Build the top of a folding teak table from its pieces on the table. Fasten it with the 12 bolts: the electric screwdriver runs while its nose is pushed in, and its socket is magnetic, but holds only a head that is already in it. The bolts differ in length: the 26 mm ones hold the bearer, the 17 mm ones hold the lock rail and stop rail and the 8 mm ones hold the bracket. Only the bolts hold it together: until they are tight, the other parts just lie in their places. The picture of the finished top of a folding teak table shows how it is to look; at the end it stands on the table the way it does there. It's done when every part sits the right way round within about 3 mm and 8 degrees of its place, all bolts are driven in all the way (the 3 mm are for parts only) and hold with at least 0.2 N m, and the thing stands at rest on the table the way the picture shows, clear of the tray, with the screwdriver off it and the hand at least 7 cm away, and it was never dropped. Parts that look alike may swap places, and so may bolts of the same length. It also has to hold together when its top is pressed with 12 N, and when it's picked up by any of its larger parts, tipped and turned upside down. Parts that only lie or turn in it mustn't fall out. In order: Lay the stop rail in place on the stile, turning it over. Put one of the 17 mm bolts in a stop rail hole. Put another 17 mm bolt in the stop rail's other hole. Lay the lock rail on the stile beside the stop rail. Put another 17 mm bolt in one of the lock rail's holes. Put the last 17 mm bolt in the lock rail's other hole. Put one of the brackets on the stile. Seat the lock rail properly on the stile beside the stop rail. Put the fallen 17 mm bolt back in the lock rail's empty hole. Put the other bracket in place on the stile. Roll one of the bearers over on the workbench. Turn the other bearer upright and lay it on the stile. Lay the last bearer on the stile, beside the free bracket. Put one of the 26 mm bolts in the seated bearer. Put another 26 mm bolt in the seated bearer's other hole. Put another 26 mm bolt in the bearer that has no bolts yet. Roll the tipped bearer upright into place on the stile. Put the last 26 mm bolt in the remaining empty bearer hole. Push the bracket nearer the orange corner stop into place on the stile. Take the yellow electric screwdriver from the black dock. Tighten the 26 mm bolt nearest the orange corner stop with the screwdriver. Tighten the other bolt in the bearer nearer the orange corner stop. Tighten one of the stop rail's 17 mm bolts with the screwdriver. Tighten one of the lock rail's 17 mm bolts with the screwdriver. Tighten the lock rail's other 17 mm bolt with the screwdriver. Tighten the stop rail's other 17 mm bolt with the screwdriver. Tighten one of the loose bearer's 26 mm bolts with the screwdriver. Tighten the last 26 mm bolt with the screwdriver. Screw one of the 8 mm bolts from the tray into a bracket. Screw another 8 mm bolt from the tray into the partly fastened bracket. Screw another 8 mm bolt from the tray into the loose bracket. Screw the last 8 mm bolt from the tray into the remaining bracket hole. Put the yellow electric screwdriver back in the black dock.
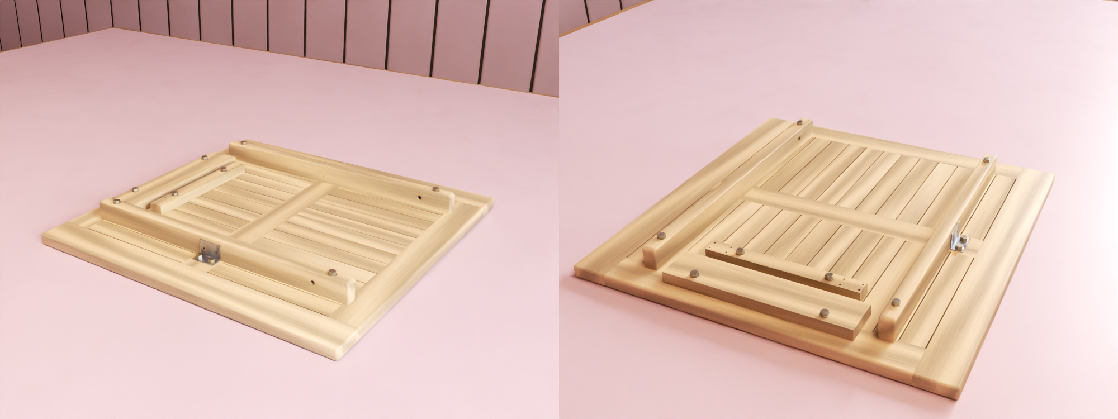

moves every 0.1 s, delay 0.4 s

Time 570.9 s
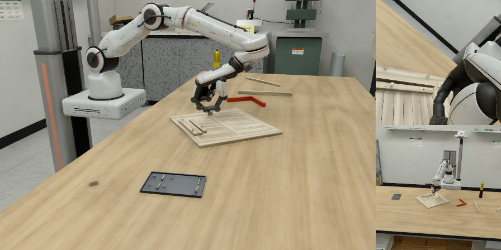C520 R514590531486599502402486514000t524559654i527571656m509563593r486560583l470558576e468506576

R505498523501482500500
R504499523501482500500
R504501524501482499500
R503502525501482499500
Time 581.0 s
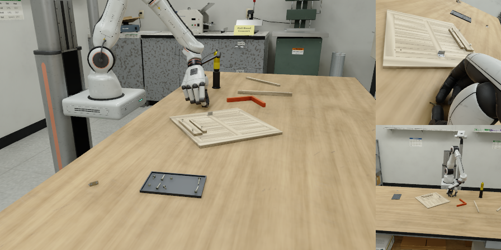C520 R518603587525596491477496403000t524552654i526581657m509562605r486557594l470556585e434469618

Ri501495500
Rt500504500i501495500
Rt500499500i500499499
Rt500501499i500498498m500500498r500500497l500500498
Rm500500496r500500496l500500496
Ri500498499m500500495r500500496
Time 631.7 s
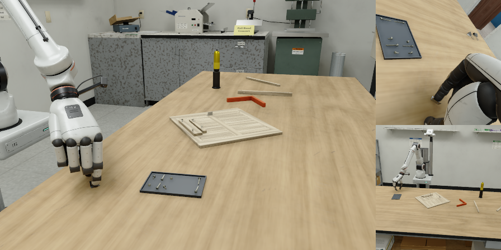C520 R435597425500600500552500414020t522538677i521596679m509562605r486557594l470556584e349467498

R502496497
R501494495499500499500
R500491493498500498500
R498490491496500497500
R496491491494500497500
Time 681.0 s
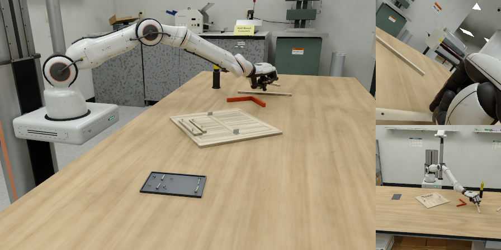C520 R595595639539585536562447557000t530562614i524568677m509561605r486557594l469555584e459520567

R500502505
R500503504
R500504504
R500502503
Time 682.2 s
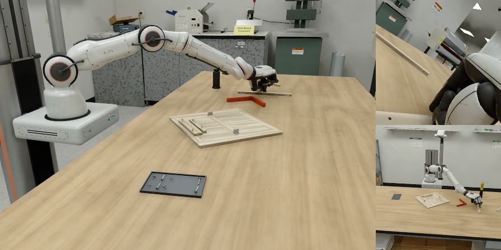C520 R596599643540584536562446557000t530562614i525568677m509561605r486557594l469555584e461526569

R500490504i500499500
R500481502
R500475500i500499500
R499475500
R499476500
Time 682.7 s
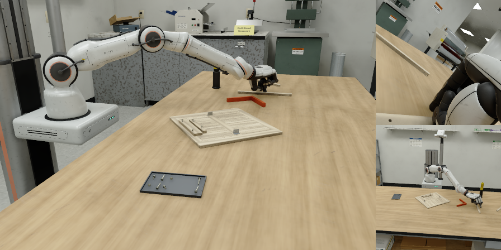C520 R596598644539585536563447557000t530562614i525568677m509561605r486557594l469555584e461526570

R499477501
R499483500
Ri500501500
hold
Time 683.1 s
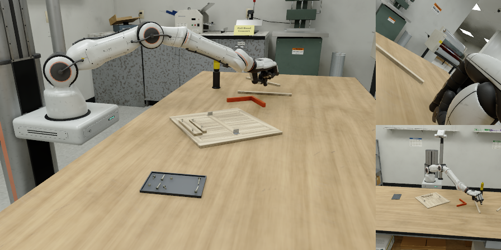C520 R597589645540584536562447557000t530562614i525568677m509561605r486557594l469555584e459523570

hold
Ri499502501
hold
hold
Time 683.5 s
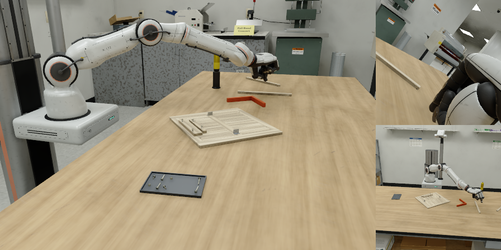C520 R597584645539585536562447557000t530562614i525566676m509561605r486557594l469555584e459520570

hold
hold
hold
hold
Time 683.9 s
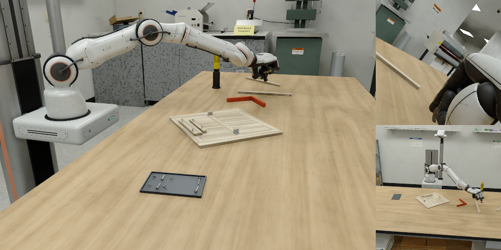C520 R597584645539585536562447557000t530562614i524567677m509561605r486557594l469555584e459520569

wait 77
R497502495
R495510487500499500500
R494515480500497500500
R493516479500497500500
R493512484500498500500
R496506492
R498501498500499501500
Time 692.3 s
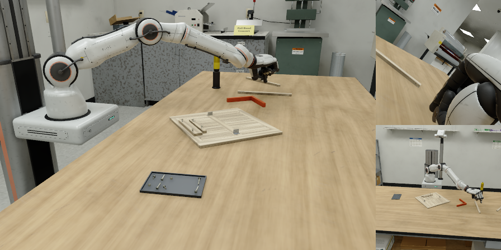C520 R596586643539585536562447557000t530562614i524568677m509561605r486557594l469555584e458519568

hold
hold
hold
hold
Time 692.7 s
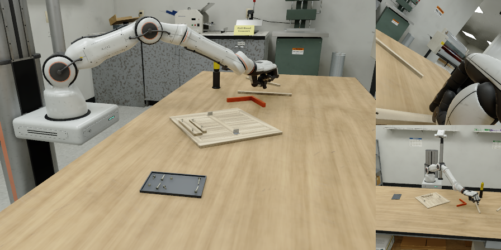C520 R594592637539584537560446559000t530562614i524568677m509561605r486557594l469555584e459518565

hold
hold
hold
hold
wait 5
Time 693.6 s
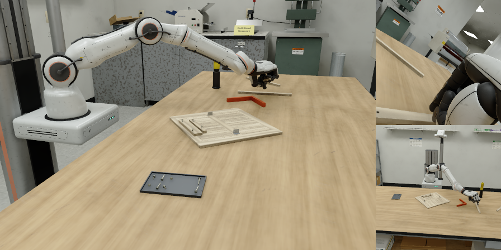C520 R594592637538585537560447560000t530562614i524568677m509561605r486557594l469555584e459519565

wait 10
R499502499
R499505499
R499507499
R499505500
R499502500
hold
hold
R498499499
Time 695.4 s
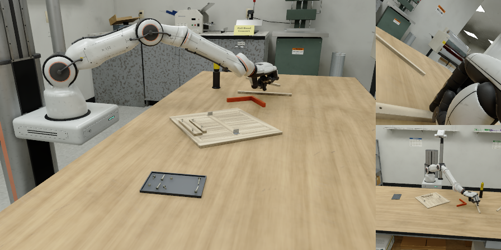C520 R594594636537585537560447560000t530562614i524568677m509561605r486557594l469555584e460520565

hold
hold
hold
hold
R499501500
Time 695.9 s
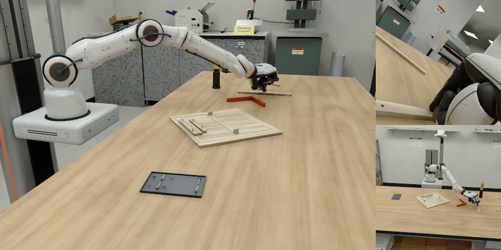C520 R594595637538585537560447560000t530562614i524568677m509561605r486557594l469555584e460520565

R499504500
R499505499
R499505499i500499500
R499504499
hold
R499503501i500501500
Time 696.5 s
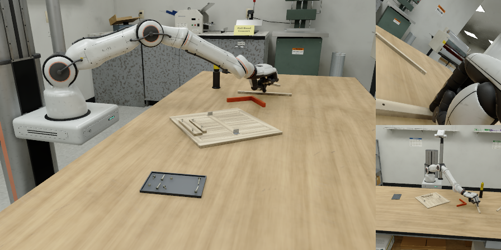C520 R594596637538585538560447560000t530562614i524568677m509561605r486557594l469555584e460521565

R500503503
R500503505
R499504506
R499505507
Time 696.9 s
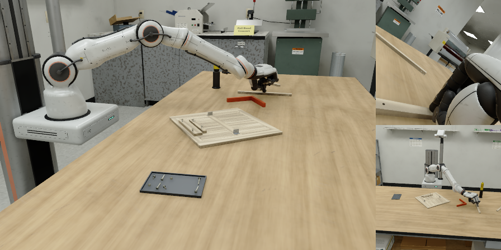C520 R594596637538585538560447559000t530562614i525567677m509561605r486557594l469555584e460521565

R500505506i499504501
R500505505i499504501
R499505504i499505502
R499505504i499505502
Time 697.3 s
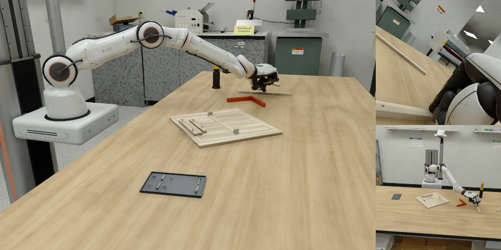C520 R595596638538585538560447559000t530562614i525565676m509561605r486557594l469555584e460522566

R500504503
R500501503
R500499504i500498500
R500498503i500497499
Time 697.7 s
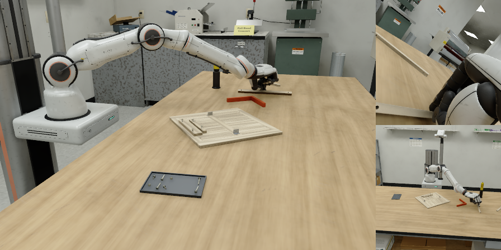C520 R595597641537585538560447560000t530562614i524568677m509561605r486557594l469555584e461524567

hold
hold
hold
R499499500i500501500
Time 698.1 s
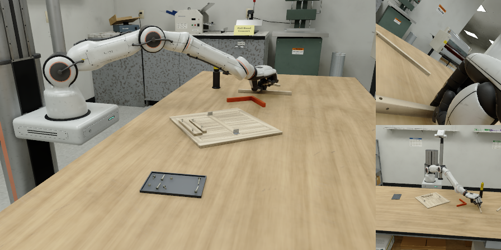C520 R595598642537585537560447560000t530562614i524571678m509561605r486557594l469555584e461527568

hold
R499498501
R499497502i499503501
R499492503
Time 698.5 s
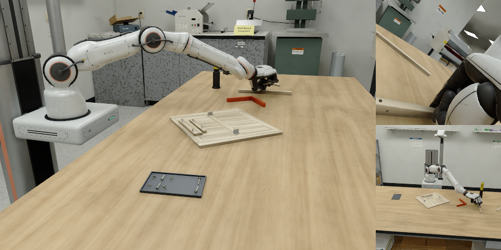C520 R596598643538585537560447560000t530562614i525567676m509561605r486557594l469555584e461527568

R499485503
R499480502
R499479501i500501500
R499479500
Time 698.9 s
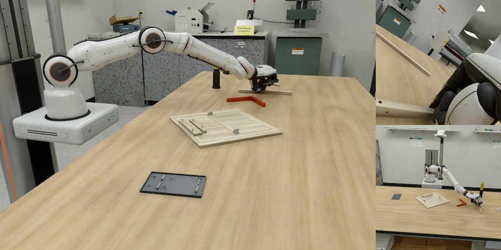C520 R596598644537585537560447560000t530562614i525565676m509561605r486557594l469555584e461527569

R499477500
R499483500
R499492500
Ri499502501
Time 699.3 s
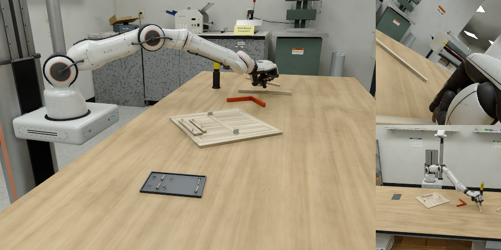C520 R596592645538585537560447559000t530562614i525567676m509561605r486557594l469555584e460525569

hold
hold
Ri500502501
hold
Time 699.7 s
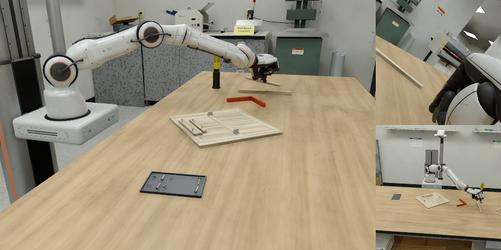C520 R596585645537585537560447560000t530562614i525565676m509561605r486557594l469555584e460522569

hold
hold
hold
hold
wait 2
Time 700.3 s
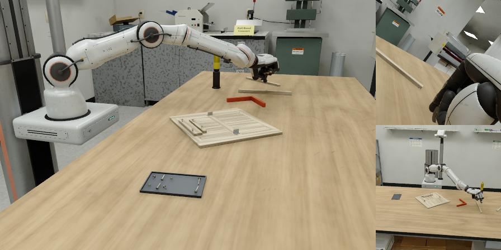C520 R596585645538585537560447560000t530562614i525567677m509561605r486557594l469555584e460522569

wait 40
R498497500
R498485500
R499471499
R499464499
R498467499
R498478499
hold
R499499499
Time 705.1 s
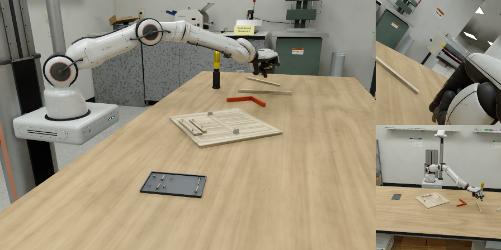C520 R596577645538585538560447559000t530562614i525567677m509561605r486557594l469555584e459520568

hold
hold
hold
B500503500
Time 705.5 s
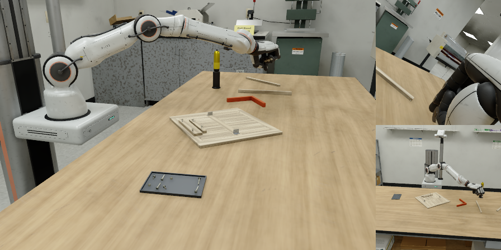C520 R596570645538585537560447560000t530562614i525567677m509561605r486557594l469555584e457516568

B500509500
B500518500
B500527500
R499499501 B500535500
B500542500
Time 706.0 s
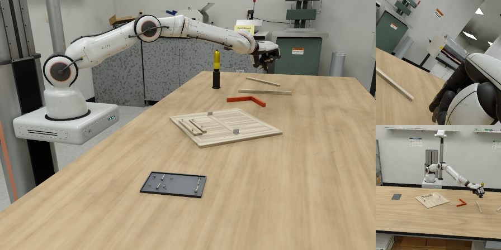C520 R596570645538585538560447559000t530562614i525567677m509561605r486557594l469555584e458517568

B500548500
B500554500
B500560500
B500563500
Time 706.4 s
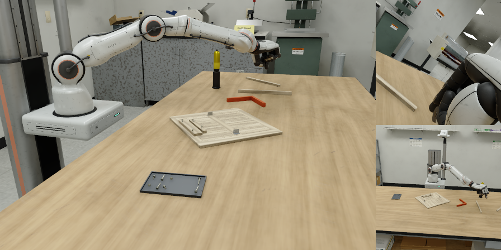C520 R600570658538585538560447560000t530562614i525567677m509561605r486557594l469555584e461517579

B500567499
B500569499
B500569500
B500569500
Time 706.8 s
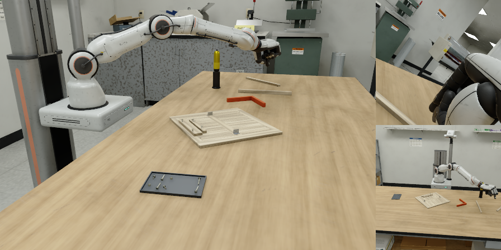C520 R608570681538585538560447560000t530562614i525567677m509561605r486557594l469555584e468517601

B500568500
B500566500
B500562500
B500557500
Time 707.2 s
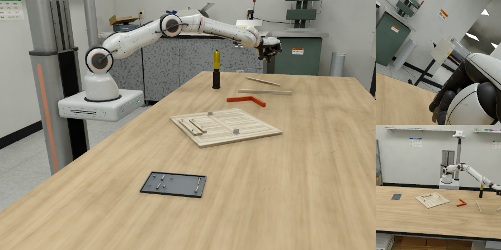C520 R616570706538585537560447559000t530562614i525567677m509561605r486557594l469555584e477517630

B500551500
B500546500
B500540500
B500532500
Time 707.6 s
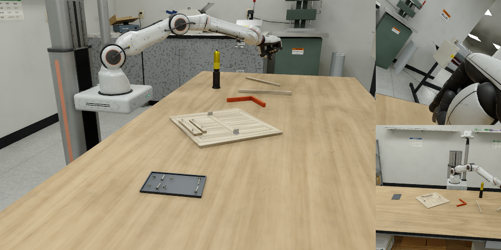C520 R625570734538585537560447560000t530562614i525567677m509561605r486557594l469555584e486517657

B500524500
B500516500
hold
hold
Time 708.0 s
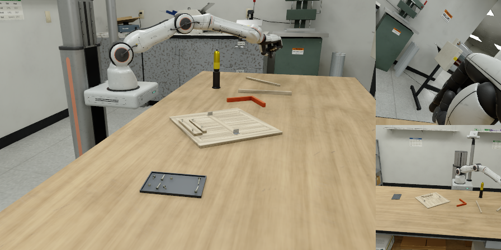C520 R631570756538585537561447560000t530562614i525567677m509561605r486557594l469555584e492517677

hold
hold
hold
hold
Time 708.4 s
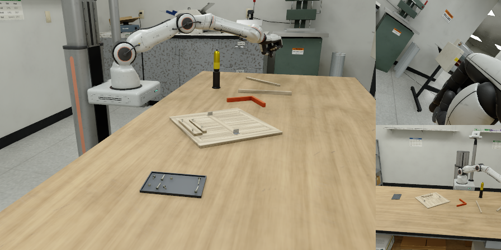C520 R633570761538585537561447560000t530562614i525567677m509561605r486557594l469555584e494517684

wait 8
R495499501500500502500
R490500503499499505500
R483500507499498508500
R478501509498498511500
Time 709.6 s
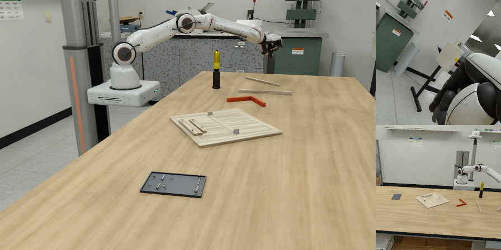C520 R633570761538585537560447559000t530562614i525567677m509561605r486557594l469555584e494517684

R473502509497499514500
R470503508496499517500
R469503505495500518500
R469503501494502517500
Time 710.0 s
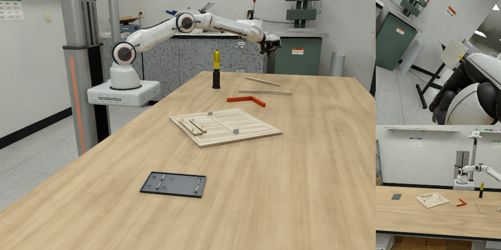C520 R629571762531587537563452561000t530562614i525567677m509561605r486557594l469555584e493516685

R471503498493503516500
R472503495492504516500
R474504493492505516500
R475503491491506515500
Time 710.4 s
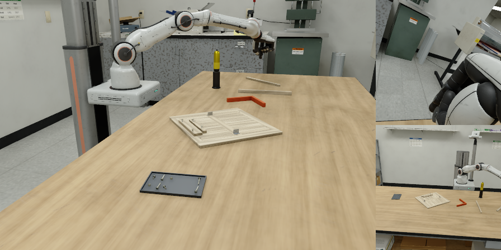C520 R616573766509594533572471563000t530562614i525567677m509561605r486557594l469555584e492514687

R477504489490507513500
R479504487489508512500
R481504485488509511500
R483504484488510510500
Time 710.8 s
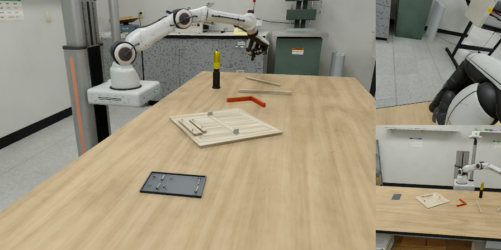C520 R603576764488596524580495559000t530562614i525567677m509561605r486557594l469555584e490511689

R485504483488511509500
R486504481488512508500
R488504480488512506500
R490503480488512504500
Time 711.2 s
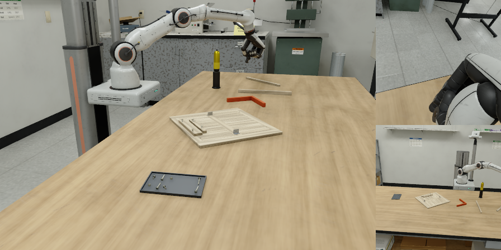C520 R594578759475596514586516549000t530562614i525567677m509561605r486557594l469555584e488510691

R491503480487512503500
R493503479487513502500
R495504479488513501500
R496504479488513499500
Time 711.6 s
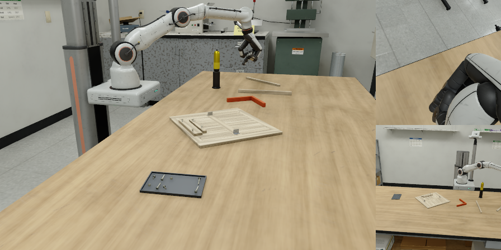C520 R588580750464593503590534525000t530562614i525567677m509561605r486557594l469555584e487509692

R498504480488513498500
R499503480488513497500
R500504479488513495500
R501504480488512494500
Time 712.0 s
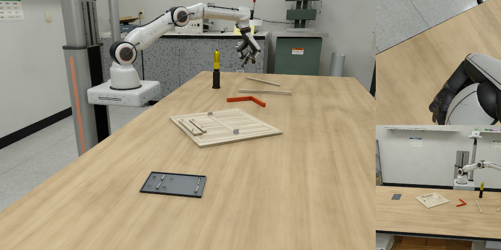C520 R585582741461592495592539500000t530562614i525567677m509561605r486557594l469555584e486508694

R503504481489512493500
R504504481490512492500
R505503482490512491500
R505504483490511490500
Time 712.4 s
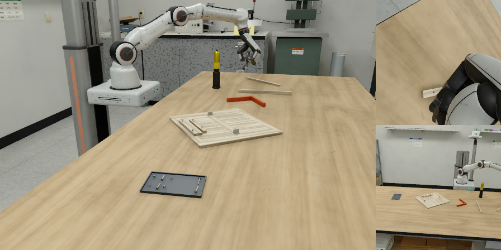C520 R585584731464593488591532474000t530562614i525567677m509561605r486557594l469555584e485508696

R506504484491510489500
R507504484491510489500
R508504486492510488500
R508505487492509487500
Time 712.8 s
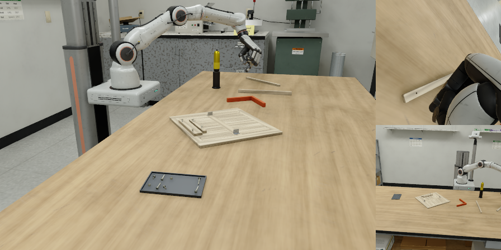C520 R588585724471594482588518456000t530562614i525567677m509561605r486557594l469555584e484508697

R509504488493509486500
R509503489493508485500
R509504490494507485500
R509504492494507484500
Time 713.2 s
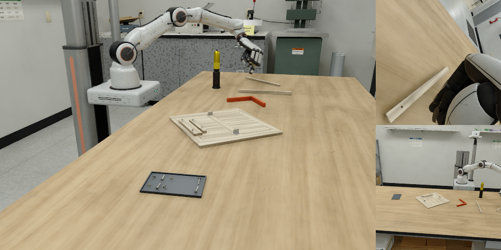C520 R592588716485595473579495439000t530562614i525567677m509561605r486557594l469555584e484509699

R509504494495506484500
R508505495495505484500
R507504495496505485500
R506503496497504487500
